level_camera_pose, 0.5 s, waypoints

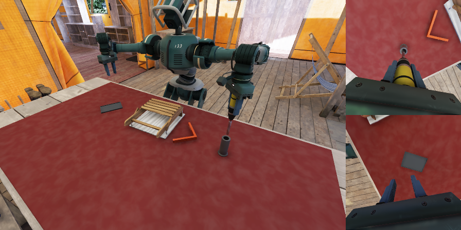R -418 351 1010, 0 100 0, -57 0 -82, 40. L 233 340 518, -1 100 -1, -17 1 98, 34. Base. Camera 598, -1 57 82, 100 2 0
R396588502500600500443500418040 L558585380499600499483501598034 B500500500

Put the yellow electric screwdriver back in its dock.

L558588380499600500482500598000
